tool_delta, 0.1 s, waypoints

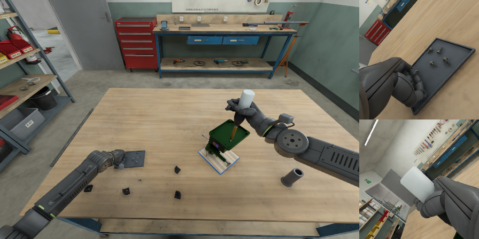R 171 297 384, -94 -3 34, 34 -3 94, 0, tips 15 44 98, 17 47 104, 4 37 100, -11 41 103, -24 62 92. L -299 677 380, 0 100 0, -9 0 -100, 0, tips 15 -34 89, 16 -45 90, 6 -37 56, -8 -35 50, -18 -34 45. Base. Camera 677, 0 69 72, 100 0 0

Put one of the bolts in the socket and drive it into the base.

R501500500500500499500t508528477i499472483m500500499r501500500l500500500 L501506494500500498501t500497499i500502500m500500500r500501500l500500500
